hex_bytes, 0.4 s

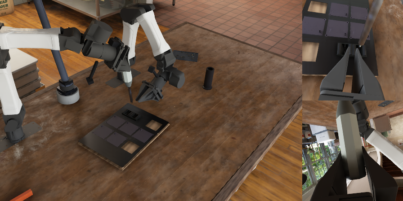R -74 618 1024, 72 45 52, -56 -6 83, 34. L -23 796 1064, -57 50 -65, -75 0 66, 12. Camera 883, 2 60 80, 100 -4 0

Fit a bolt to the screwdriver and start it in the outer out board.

8D474F7ACAA6964936AEB7FA8018057FA8057F6D81
